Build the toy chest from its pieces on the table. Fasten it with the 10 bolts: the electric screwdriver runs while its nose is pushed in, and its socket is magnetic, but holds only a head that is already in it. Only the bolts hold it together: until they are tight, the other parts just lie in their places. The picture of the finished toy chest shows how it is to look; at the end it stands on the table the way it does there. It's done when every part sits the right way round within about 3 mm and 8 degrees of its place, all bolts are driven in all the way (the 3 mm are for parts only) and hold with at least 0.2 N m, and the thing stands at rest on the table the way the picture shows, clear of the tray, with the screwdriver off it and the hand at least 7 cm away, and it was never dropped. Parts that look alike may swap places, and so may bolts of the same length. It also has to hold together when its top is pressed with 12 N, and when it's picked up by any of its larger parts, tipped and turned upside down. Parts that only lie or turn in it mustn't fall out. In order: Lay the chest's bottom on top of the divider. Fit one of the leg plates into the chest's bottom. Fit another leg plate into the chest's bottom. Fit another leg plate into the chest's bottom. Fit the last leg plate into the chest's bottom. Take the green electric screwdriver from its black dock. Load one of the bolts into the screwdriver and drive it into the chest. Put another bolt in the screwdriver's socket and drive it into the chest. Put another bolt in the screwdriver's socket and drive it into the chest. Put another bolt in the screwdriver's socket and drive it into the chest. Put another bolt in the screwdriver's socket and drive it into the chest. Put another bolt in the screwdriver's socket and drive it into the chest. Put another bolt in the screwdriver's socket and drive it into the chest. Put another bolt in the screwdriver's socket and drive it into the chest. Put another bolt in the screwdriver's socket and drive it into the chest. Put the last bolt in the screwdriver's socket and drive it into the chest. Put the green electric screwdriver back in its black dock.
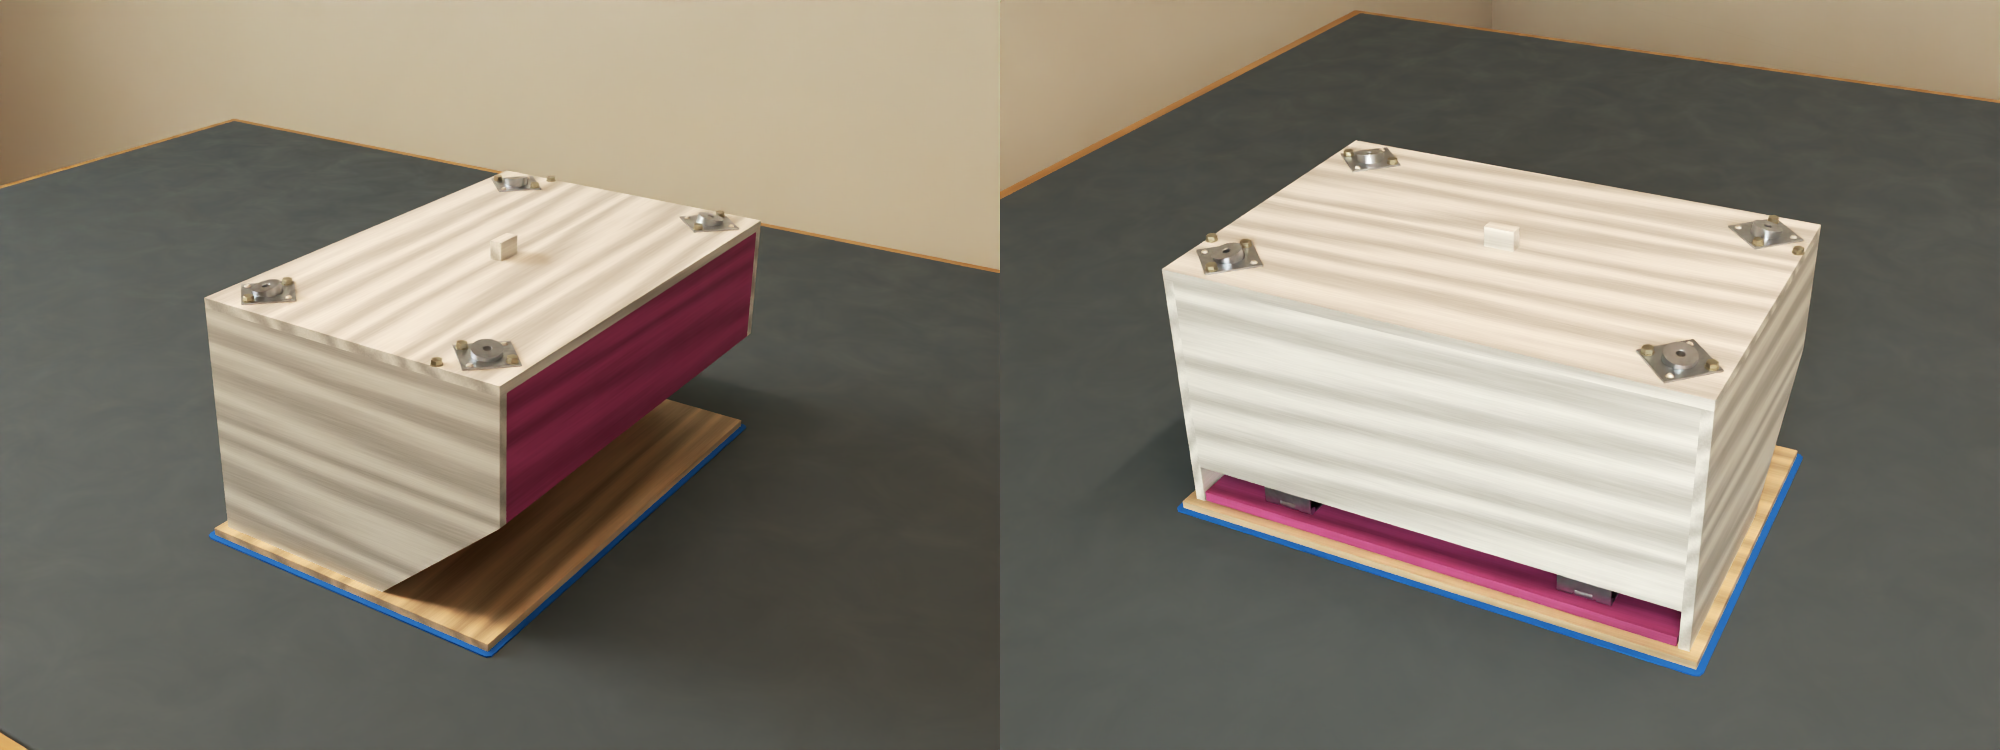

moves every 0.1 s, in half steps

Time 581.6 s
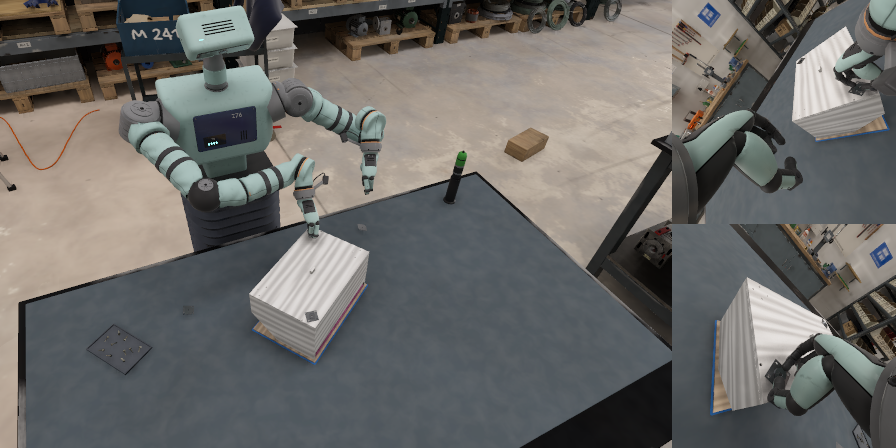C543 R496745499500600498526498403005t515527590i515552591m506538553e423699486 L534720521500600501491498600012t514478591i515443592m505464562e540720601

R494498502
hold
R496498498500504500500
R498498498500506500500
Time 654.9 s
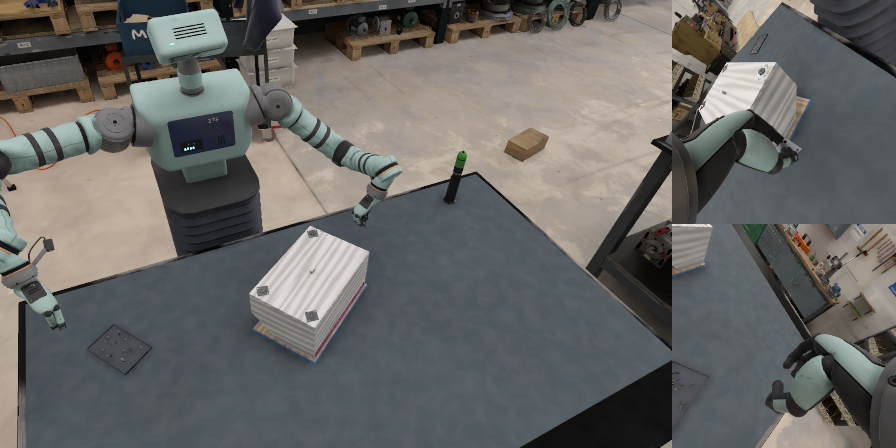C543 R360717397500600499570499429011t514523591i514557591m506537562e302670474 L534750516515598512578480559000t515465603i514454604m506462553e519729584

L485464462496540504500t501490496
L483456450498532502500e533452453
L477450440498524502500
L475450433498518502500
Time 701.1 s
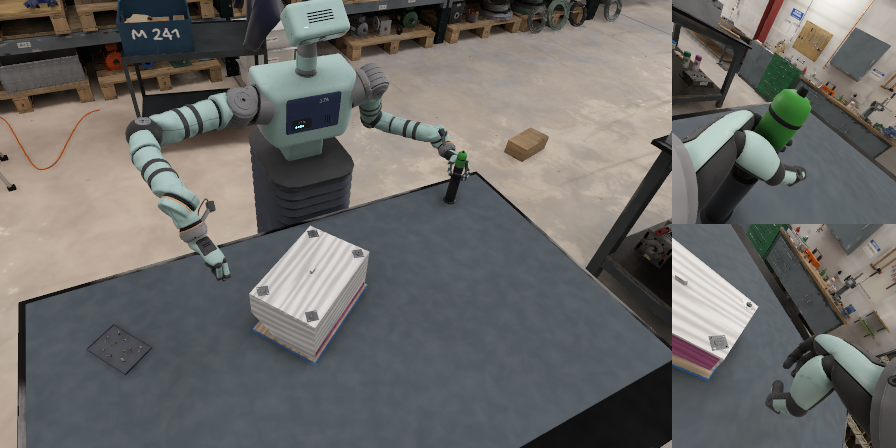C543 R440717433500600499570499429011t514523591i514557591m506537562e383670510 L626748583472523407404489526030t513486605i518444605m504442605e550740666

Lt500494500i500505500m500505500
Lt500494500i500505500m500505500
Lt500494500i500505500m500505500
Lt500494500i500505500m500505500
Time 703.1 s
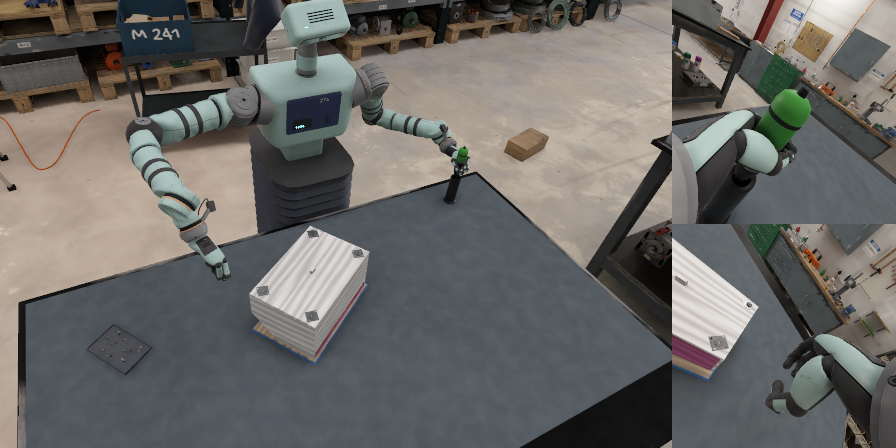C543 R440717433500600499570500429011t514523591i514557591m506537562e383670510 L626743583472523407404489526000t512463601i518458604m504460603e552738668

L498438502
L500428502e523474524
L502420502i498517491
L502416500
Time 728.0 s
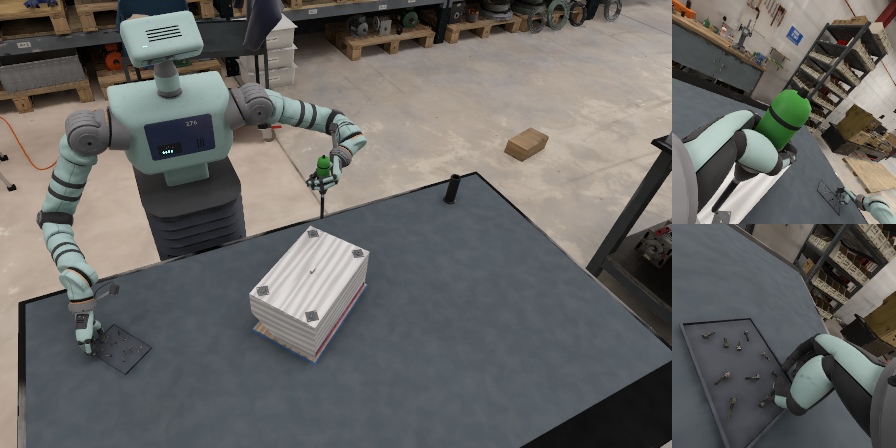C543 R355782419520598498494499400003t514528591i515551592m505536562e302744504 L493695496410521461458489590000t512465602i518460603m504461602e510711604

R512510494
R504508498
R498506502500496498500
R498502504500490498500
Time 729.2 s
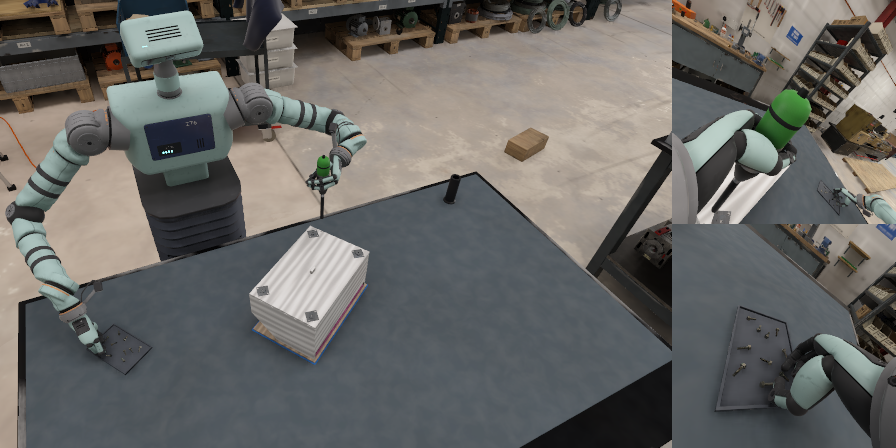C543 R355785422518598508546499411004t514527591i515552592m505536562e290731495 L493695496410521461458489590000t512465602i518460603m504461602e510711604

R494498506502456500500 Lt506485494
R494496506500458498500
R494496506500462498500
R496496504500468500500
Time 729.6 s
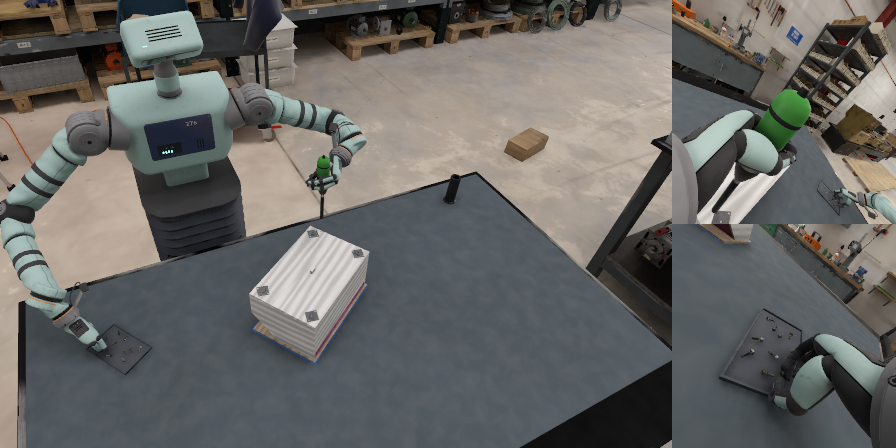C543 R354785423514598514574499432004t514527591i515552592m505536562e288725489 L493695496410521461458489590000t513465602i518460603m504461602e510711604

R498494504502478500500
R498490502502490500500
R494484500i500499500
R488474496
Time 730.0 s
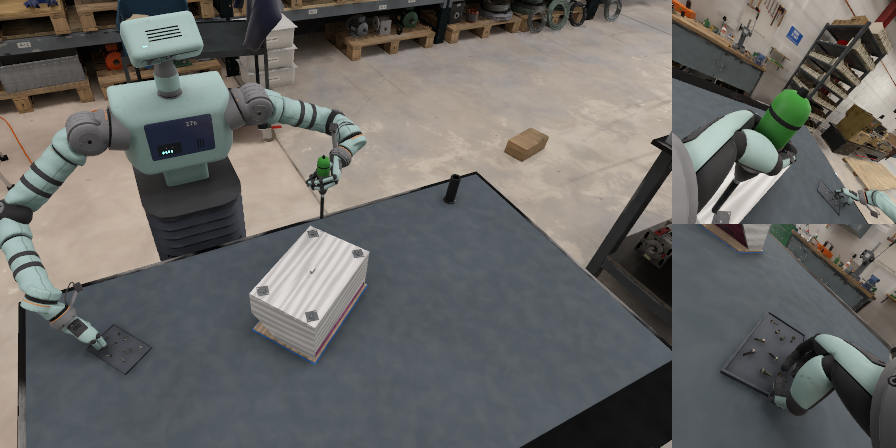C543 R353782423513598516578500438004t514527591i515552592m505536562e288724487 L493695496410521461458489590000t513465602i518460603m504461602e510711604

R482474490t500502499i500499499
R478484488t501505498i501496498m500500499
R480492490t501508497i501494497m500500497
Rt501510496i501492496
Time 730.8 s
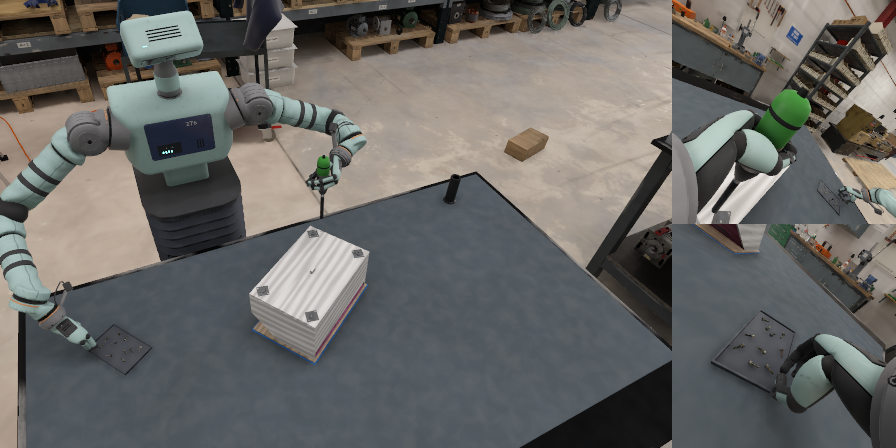C543 R349779421513598516578500438000t514531590i515548591m505536561e286721487 L493695496410521461458489590000t513465602i518460603m504461602e510711604

Rm500500502
hold
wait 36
R504502502500502500500
R510506502498508498500
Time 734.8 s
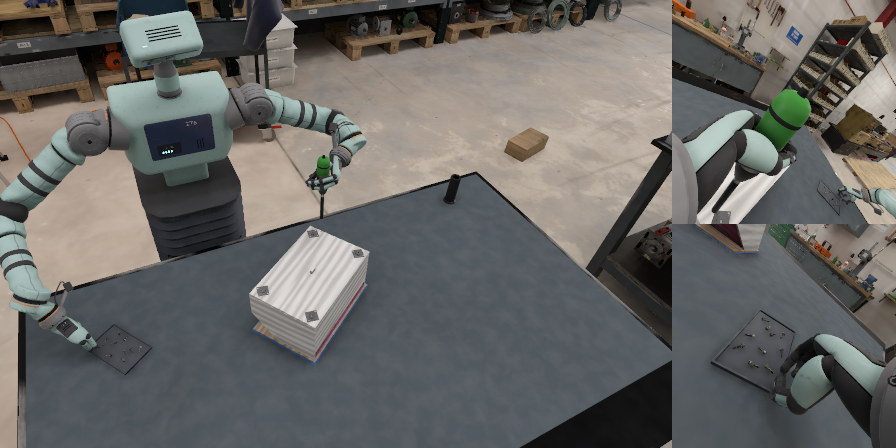C543 R350780421513598516578500437000t514530591i515549592m505536562e286721487 L493695496410521461458489590000t513465602i518460603m504461602e510711604

R514512504498512498500
R516518506500514500500
R514518504500512500500
R506516502500506500500
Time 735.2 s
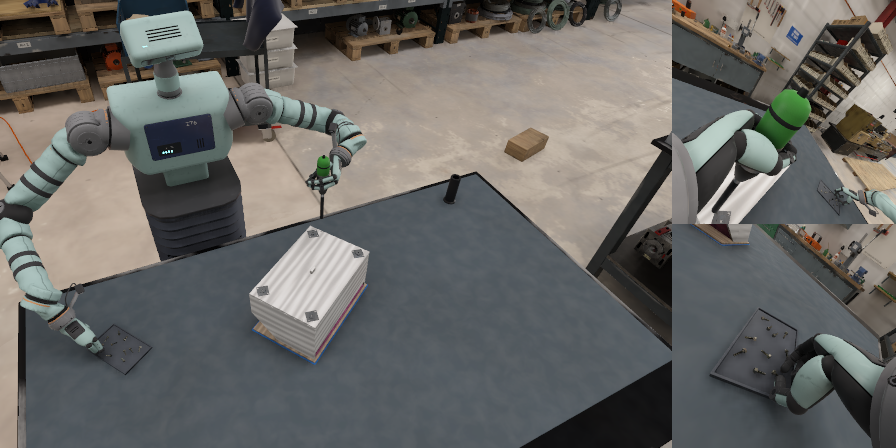C543 R353784421515598514572499430000t514530591i515549592m505536562e288724488 L493695496410521461458489590000t513465602i518460603m504461602e510711604

R500512502
R498506502
hold
hold
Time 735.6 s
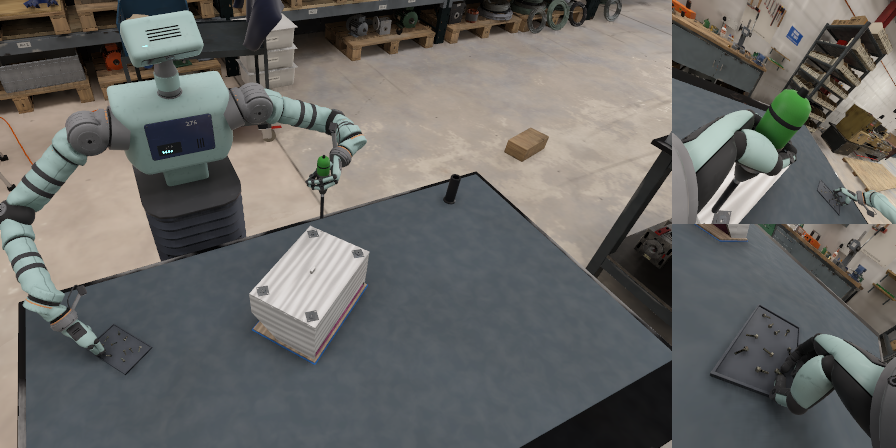C543 R353785421515598514571499430000t514530590i515549592m505536562e289725488 L493695496410521461458489590000t513465602i518460603m504461602e510711604

hold
Lt506484493
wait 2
Rt501503499i501497499m500501499
Rt501505498i501495498m500500498
Rt501506497i501494497m500500497
Rt500505498
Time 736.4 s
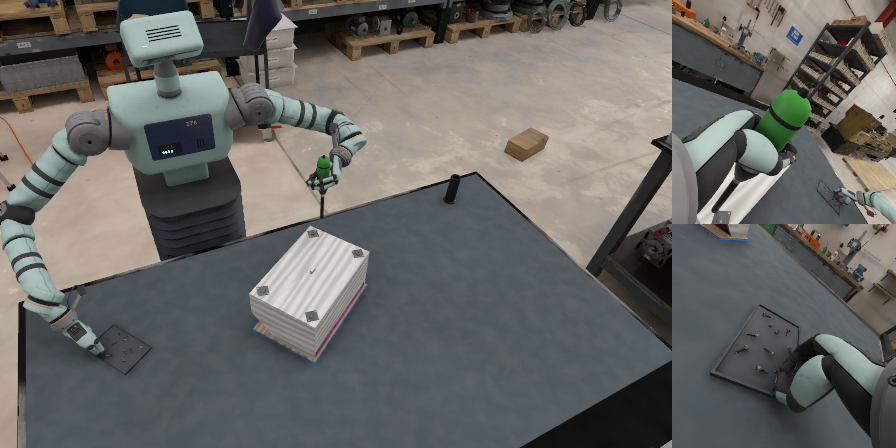C543 R353786421515598514571499430000t515533589i516545590m505536560e289725488 L493695496410521461458489590000t513465602i518460603m504461602e510711604

Rt500504499m500500497
hold
Ri500497499m500500497
Rt500504499
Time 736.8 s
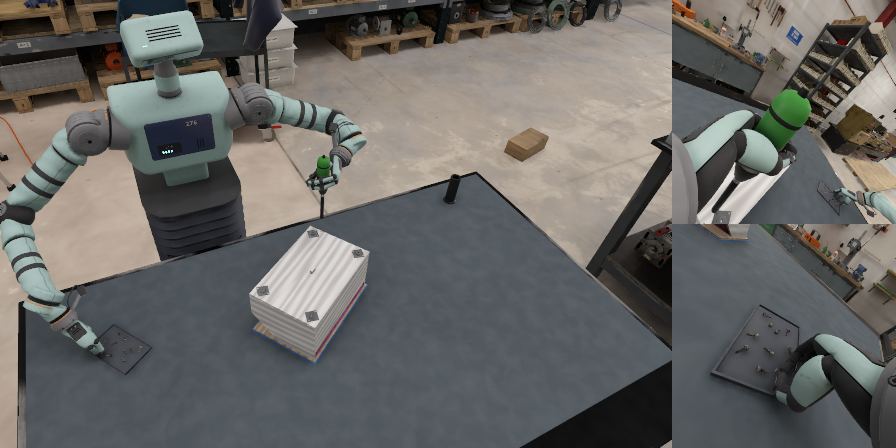C543 R353786421515598514571500430000t515534589i516545590m505536557e289725488 L493695496410521461458489590000t513465602i518460603m504461602e510711604

Rm500500497
Ri501496498
Rt500505498m500500498
Rm500501498
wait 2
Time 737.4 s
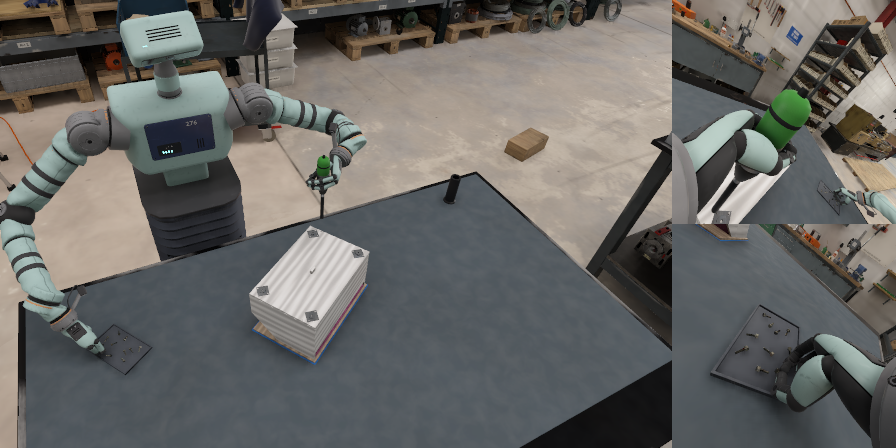C543 R353786421515598514571499430000t515534589i516545590m505538553e289725488 L493695496410521461458489590000t513465602i518460603m504461602e510711604

Rm500501499
hold
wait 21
R500498502 L494498500498502496500
R500494502 L486500500496504494500
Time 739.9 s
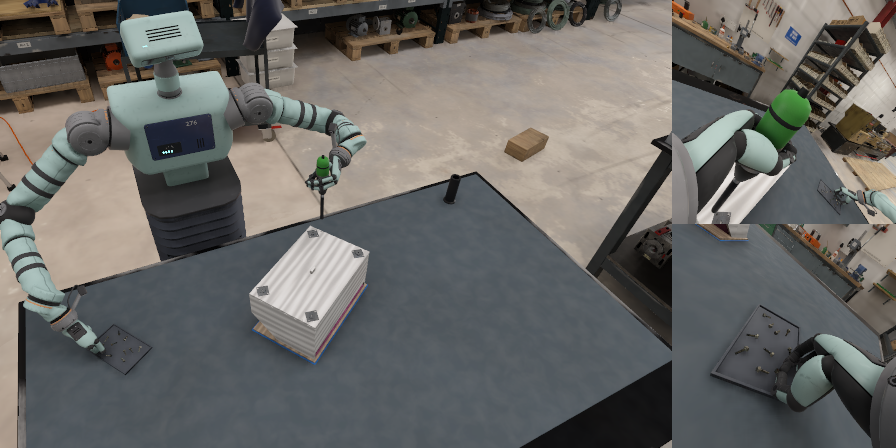C543 R353785421515598514571500430000t515534589i516545591m505538552e289725488 L492695496410522462459491591000t513465602i518460603m504461602e510711603

R498490502 L476502499492508492500
R500484502 L466504497488510488500
R504476502500498500500t501504498 L458506495484514484500
R508470502500496500500 L452508493480518482500
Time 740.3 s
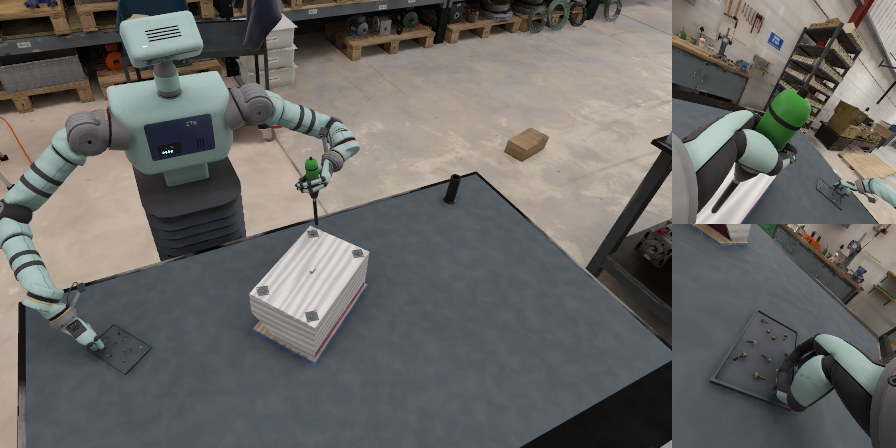C543 R354783421515598514572499430000t515534589i516545591m505538552e288724488 L485697495409526466465502594000t513465602i518460603m504461602e509716600

R514468502500494500500 L448510491478518480500
R522466502500492500500 L448510491478518478500
R524466503500490500500 L448510493478518478500
R524468505500490500500 L450510495480518478500
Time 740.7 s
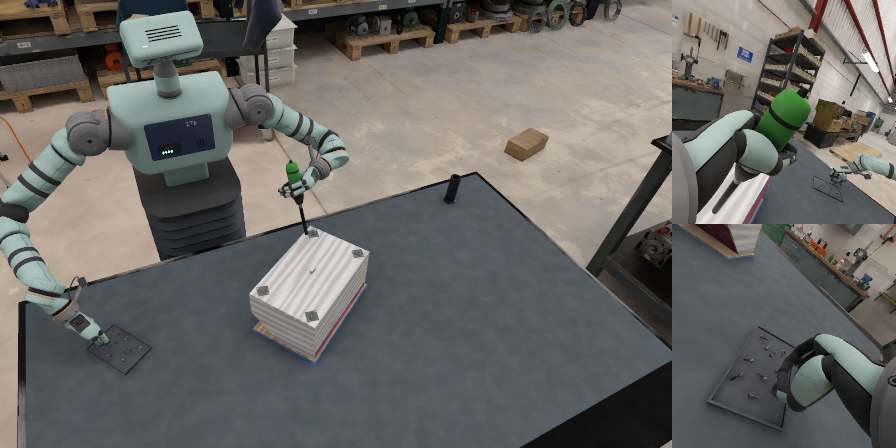C543 R358776422513598515576500435000t515534589i516545591m505538552e288721485 L474700493410534473480523595000t513465602i518460603m504461602e505725594

R526468503500490498500 L450508493480520480500
R528468503500490498500 L448508493478520480500
R528466503500490500500 L448508493478518478500
R528466503500490500500 L450508495478518478500
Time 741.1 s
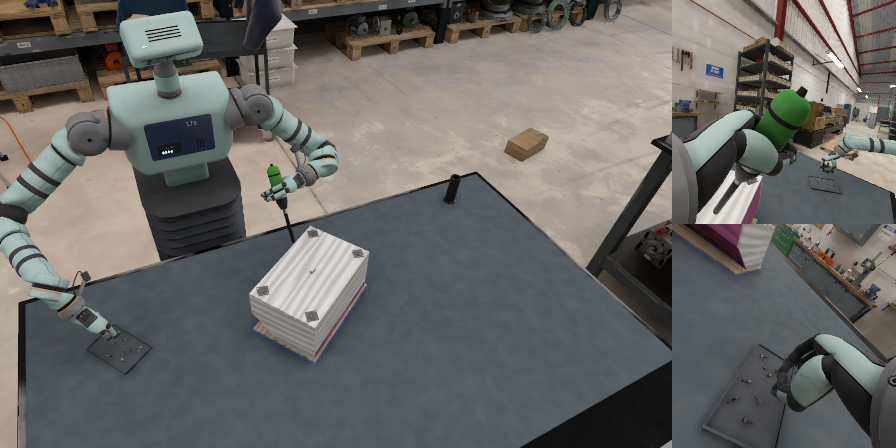C543 R365768422512598516581499441000t515534589i516545591m505538552e289719481 L461703491413545480501542591000t513465602i518460603m504461602e502731586

R528468503500488500500 L450508495478520480500
R526468503500488500500 L450510495478520480500e479524460
R526466503500490498500 L450510495478518478500
R526466503500490498500e518498484 L448510495478518478500
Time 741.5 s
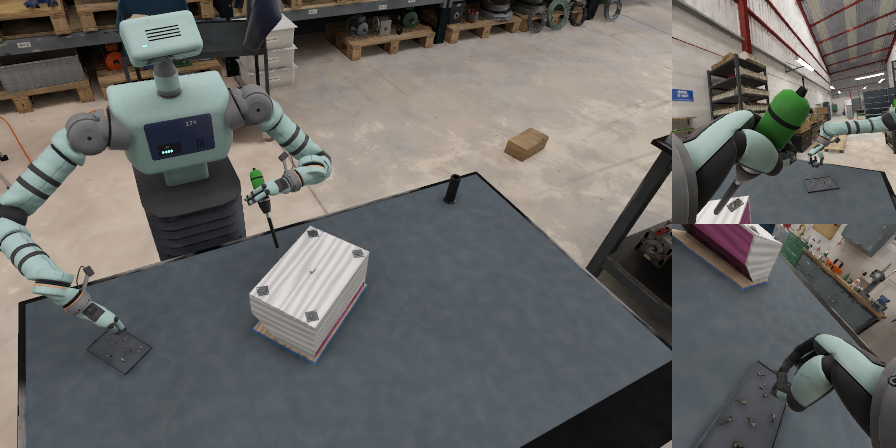C543 R371762422511598517586499448000t515534589i516545591m505538552e292717477 L449707490418555484521555581000t513465602i518460603m504461602e498736578

R528468503500490500500 L446510495480518478500
R528468503500490500500 L446508495480518480500
R528466503500490500500 L448508495478520480500
R530466503500490500500 L448510497478520478500
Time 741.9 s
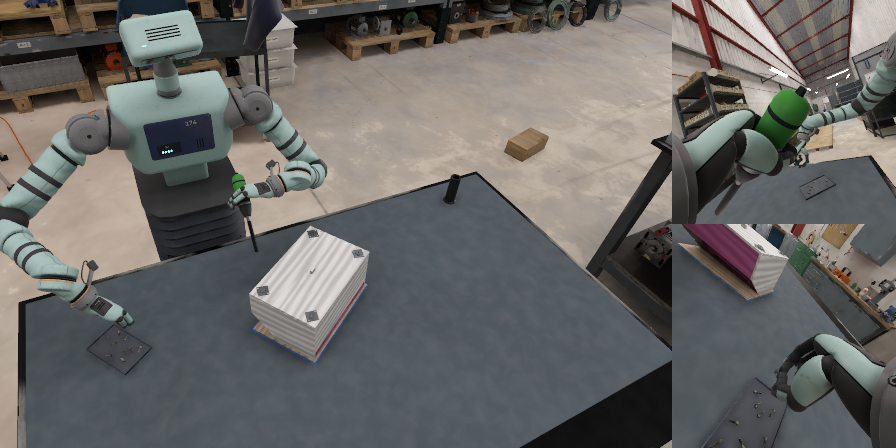C543 R378755423509598518589499455000t515534589i516545591m505538552e296715472 L437710488425564486541563566000t513465602i518460603m504462602e494739570

R530466503500490500500 L446510495478518478500
R528468503500490500500 L444510493478518480500e477512454
R526468503500488500500 L446508493478518480500
R526466503500488498500 L446508495478518478500
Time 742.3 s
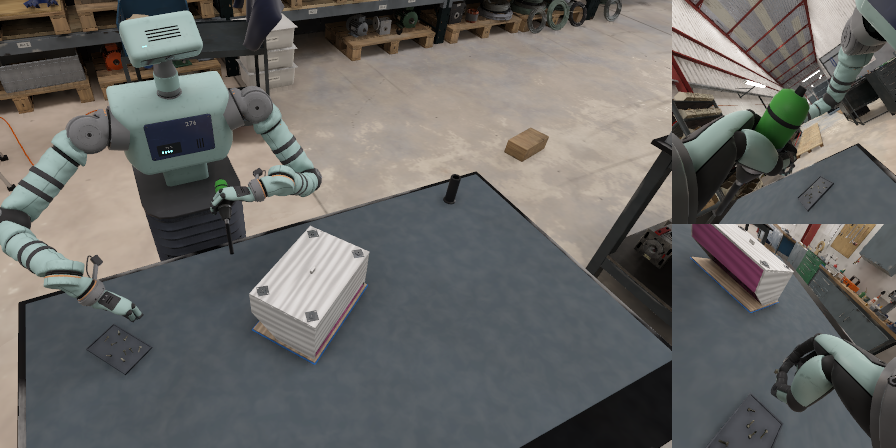C543 R384749423508598518593500463000t515534589i516545591m505538552e300713468 L425714486433573484559565548000t513465602i518460603m504462602e490741560

R528466503500490498500 L448508495478518478500
R528466505500490500500 L450508495478518480500
R528466505500490500500 L450510495480518480500
R528466505500490500500 L452508497480518480500e475500461
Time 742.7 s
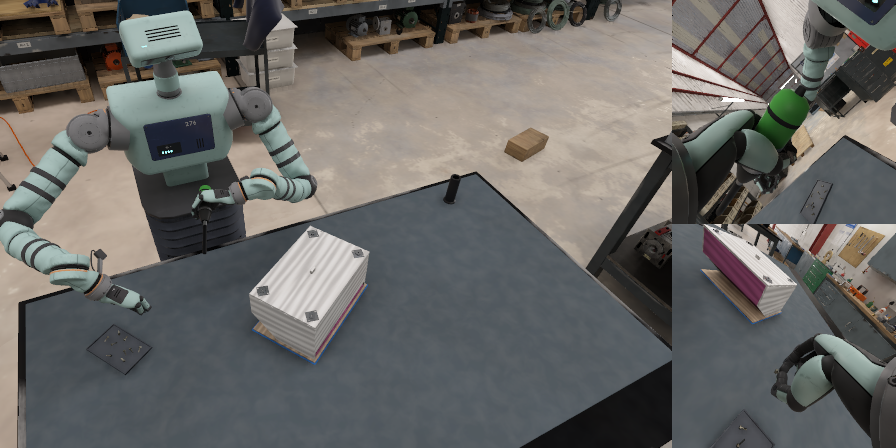C543 R390742424507598519595499470000t515534589i516545591m505538552e305710463 L414717485442579480574561528000t513465602i518460603m504462602e486741551

R528466505500490500500 L460506499482514484500
R528466505500490500500 L470504499486510488500
R530466505500490500500 L482502500492508490500
R530466505500490500500 L490500502494504494500
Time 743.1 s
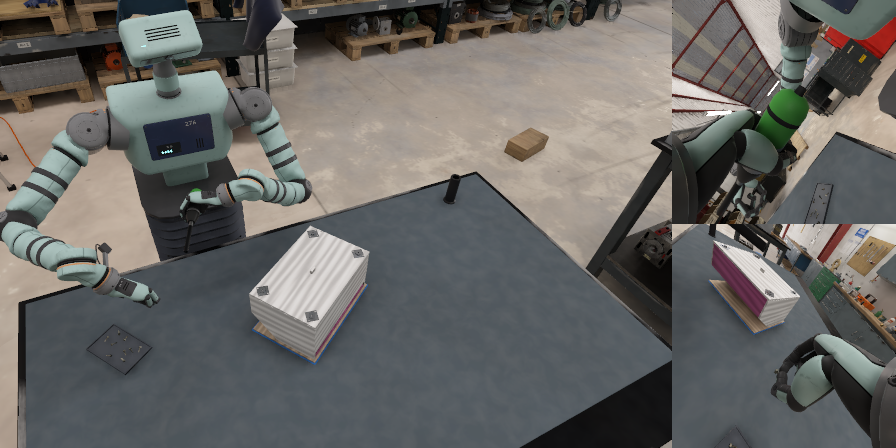C543 R397735424505598520597500478000t515534589i516545591m505538552e311707459 L408719484447582477581557517000t513465602i518460603m504462602e482740545

R530468505500490500500
R530466505500490498500
R530466507500490498500
R528466507498490500500
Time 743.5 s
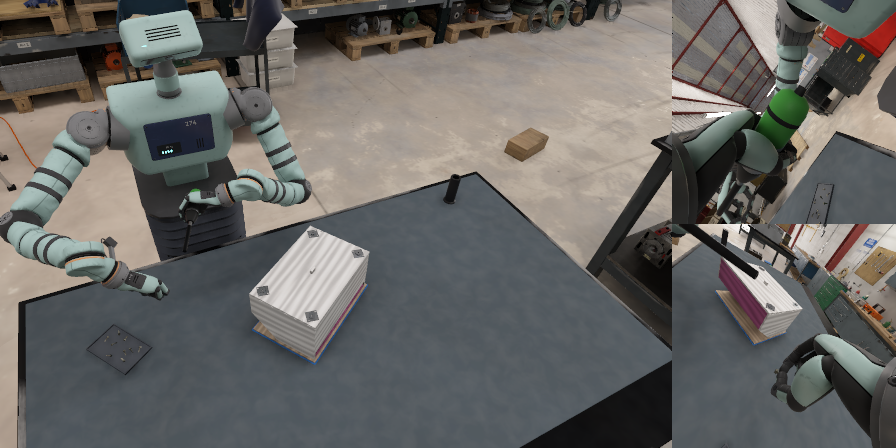C543 R402729425504598520599499484000t515534589i516545591m505538552e317704455 L407719484448582476581557516000t513465602i518460603m504462602e482741545

R528466505498490500500
R528468505500488500500
R528468505500490500500
R528468505500490500500
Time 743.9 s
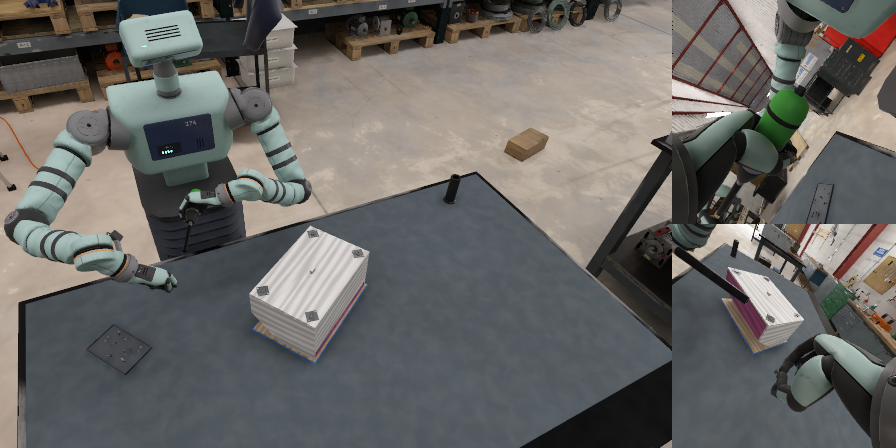C543 R409722425502598520600499493000t515534589i516545591m505538552e324700452 L407719484448582476581557516000t513465602i518460603m504462602e482741545

R528466505500490500500
R530466505500490500500
R528468505498490500500
R526468503498490500500
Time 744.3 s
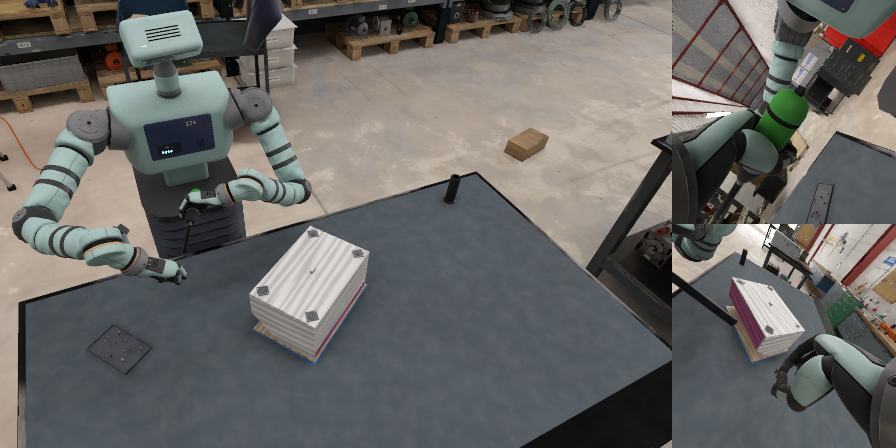C543 R416716426500598520600500502000t515534589i516545591m505538552e331696450 L407719484448582476581557516000t513465602i518460603m504462602e482741545

R522472504500492498500
R516478504500494500500
R510486504500496500500
R506490502
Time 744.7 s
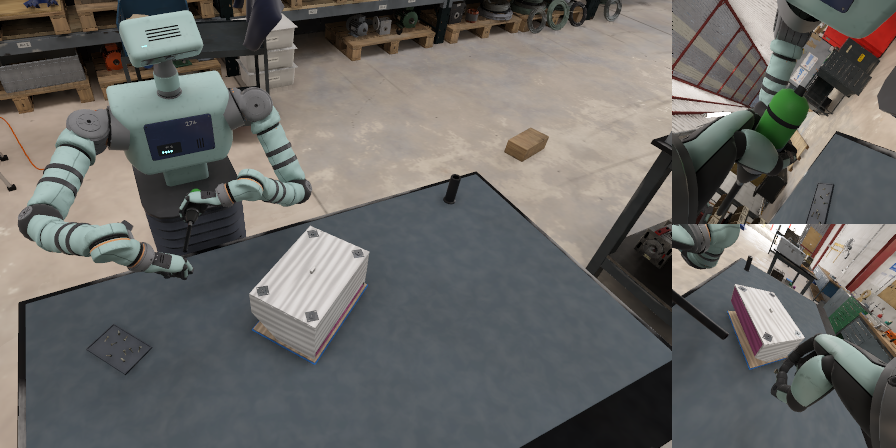C543 R419712426499598521600499506000t515534589i516545591m505538552e336693449 L408719484448582476581557516000t513465602i518460603m504462602e482741545

hold
hold
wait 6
Rt501505498
hold
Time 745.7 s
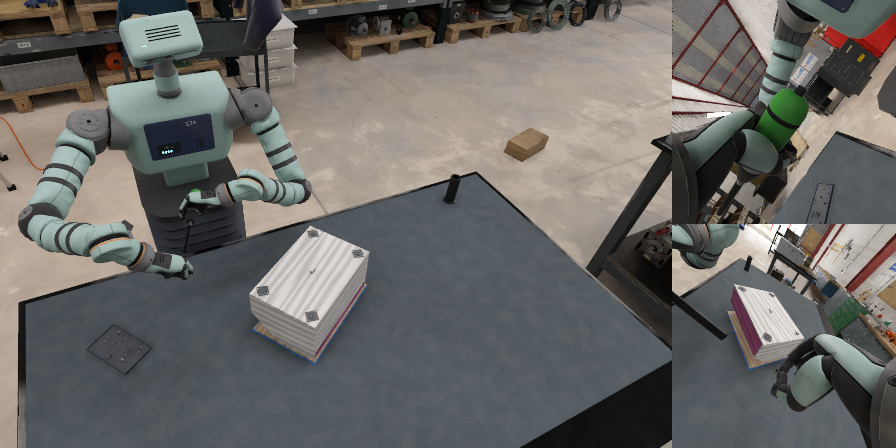C543 R419712426500598520600499506000t515534589i516545591m505538552e336693449 L407719484448582476581557516000t513465602i518460603m504462602e482741545

hold
Ri500495498
hold
hold
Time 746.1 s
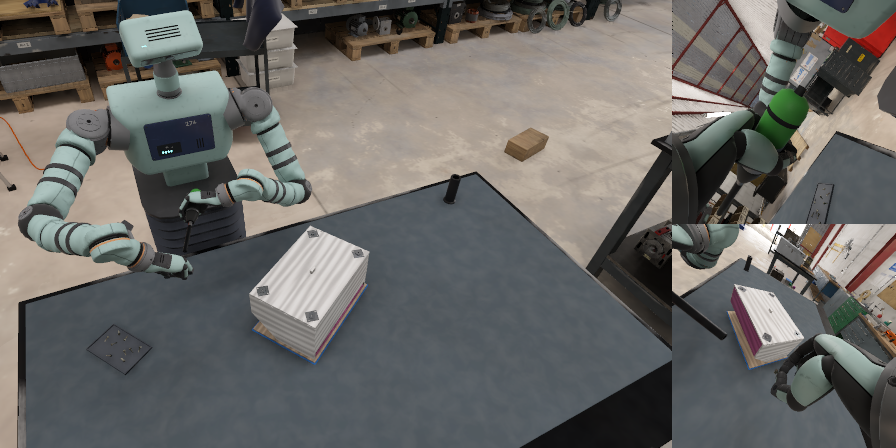C543 R419712426500598520600499506000t515534590i516545591m505538552e336693449 L407719484448582476581557516000t513465602i518460603m504462602e482741545

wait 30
L500496502
R496496506 L494496500498502502500
R492496508 L488496496496502508500
R484494510 L476496491492504516500
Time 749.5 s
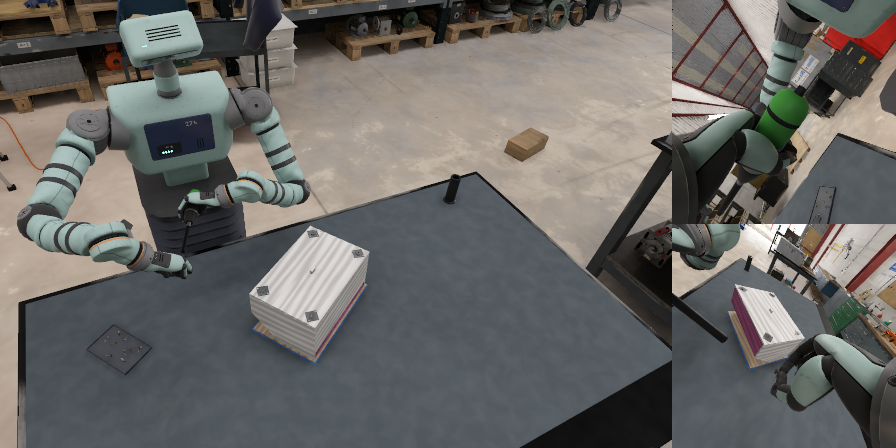C543 R418712426499598520600499506000t515534590i516545591m505538552e335693449 L406719483445580475579559514000t513465602i518460603m504462602e480742546

R476494517500498500500 L462496485489506526500
R472496519 L456498483489506530500
R472496519 L456498483489504528500e452522505
R472496519 L464498487489504524500e472512501
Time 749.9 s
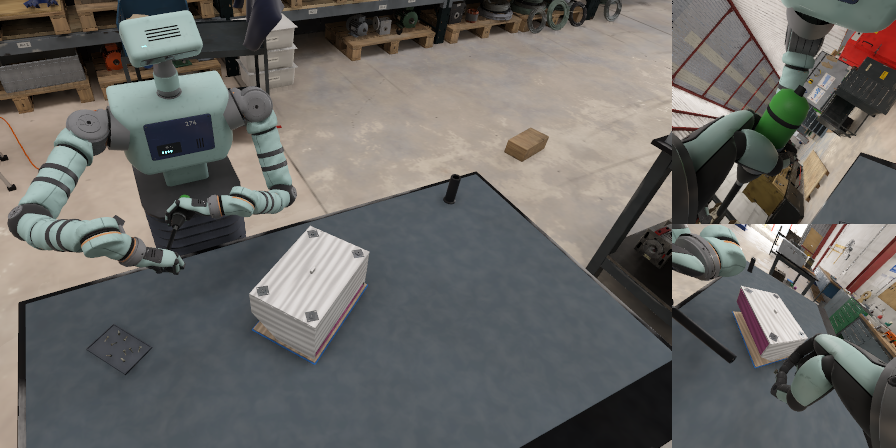C543 R413711430500598520600499506000t515534590i516545591m505538552e329694449 L396719479429564472565575506000t513465602i518460603m504462602e468747547

R472496519 L476498491492502516500
R472496519 L488496496496500508500e492502498
R472494519
R474496519 L502496504498500500500
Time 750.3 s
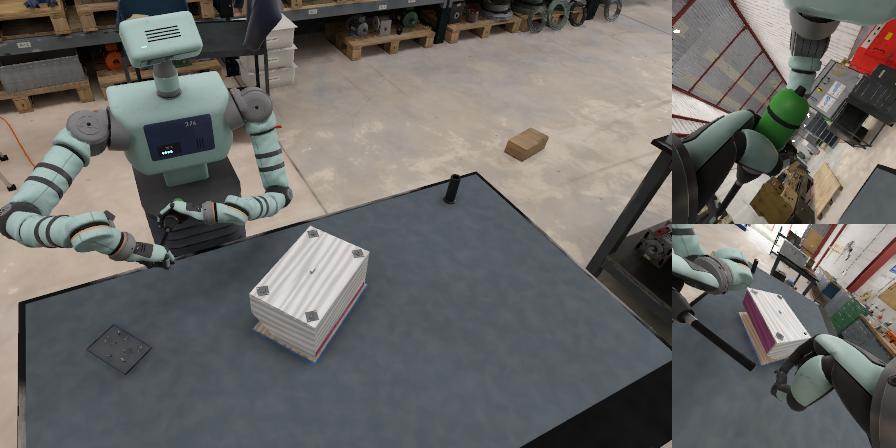C543 R407711433500598520600499506000t515534590i516545591m505538552e322694451 L393719477423557471559581502000t513465602i518460603m504462602e465748547

R480496518
R488498516 L500496502500500500500
R494498514
R498498512
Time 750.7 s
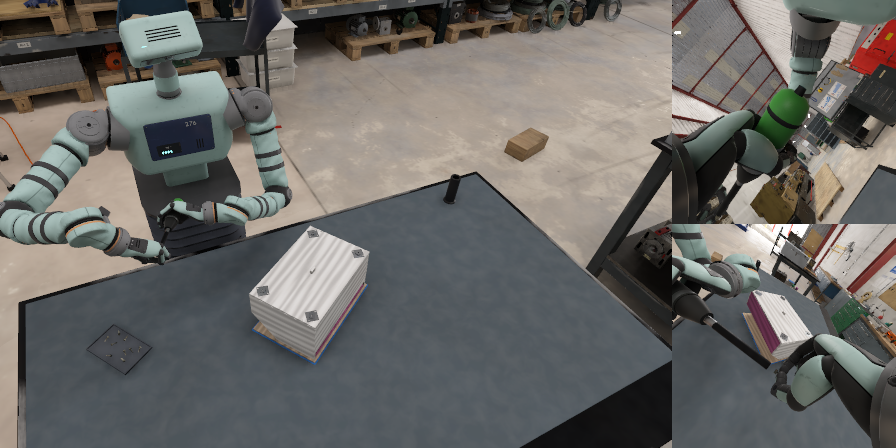C543 R403711436499598520600499506000t515534590i516545591m505538552e318694452 L393719477423557471559581502000t513465602i518460603m504462602e465748547

R500498510 L502496504
hold
hold
R500496504
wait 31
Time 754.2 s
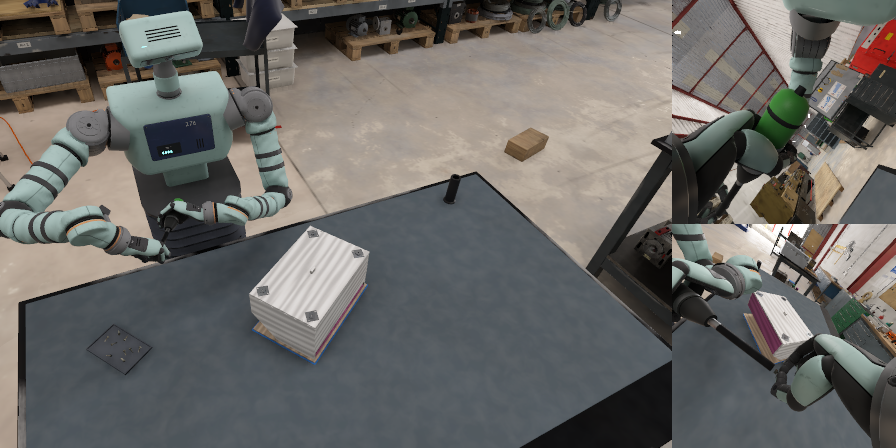C543 R403711437499598521600499506000t515534590i516545591m505538552e317694452 L393719477423557471559581502000t513465602i518460603m504462602e465748547

R500496504500500498500
R500494506500500494500
R500494508500500490500e496520506
R500496508
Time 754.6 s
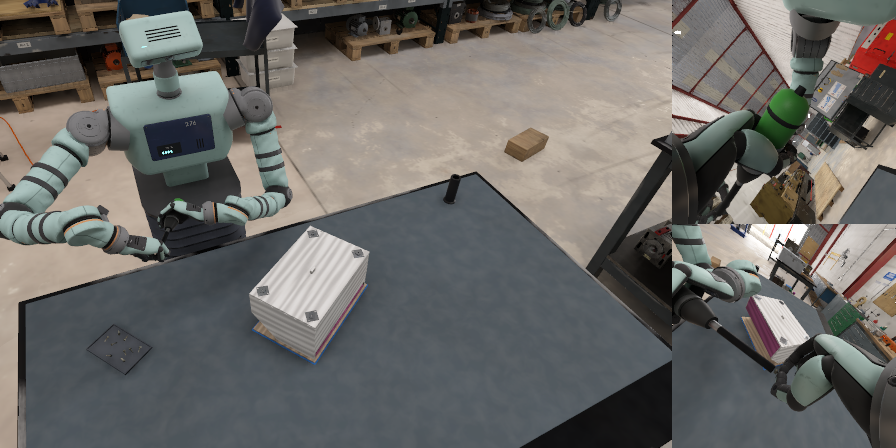C543 R403711438504598521600494506000t515534590i516545591m505538552e316696453 L393719477423557471559581502000t513465602i518460603m504462602e465748547

R500496508
R500496506
hold
hold
Rt500505497
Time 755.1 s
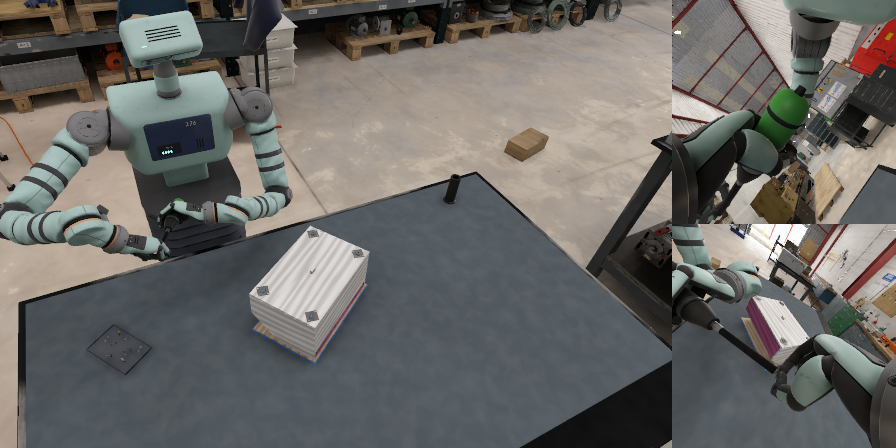C543 R403711438504598521600494506000t515534590i516545591m505538552e316697453 L393719477423557471559581502000t513465602i518460603m504462602e465748547

R502496504
hold
R500498504500500496500
R498498502500500492500
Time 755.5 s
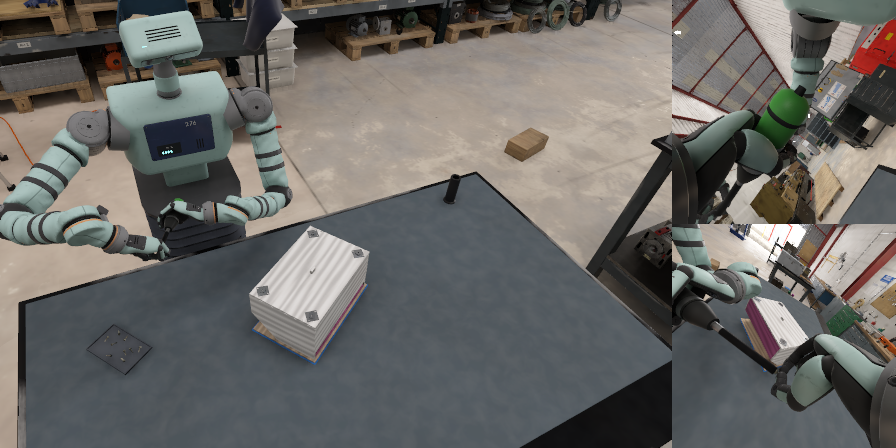C543 R403711438506598521599492506000t515534590i516545591m505538552e316697453 L393719477423557471559581502000t513465602i518460603m504462602e465748547

R498496502500498492500
R498496504500498492500
R500498504500500492500
Lt505484494
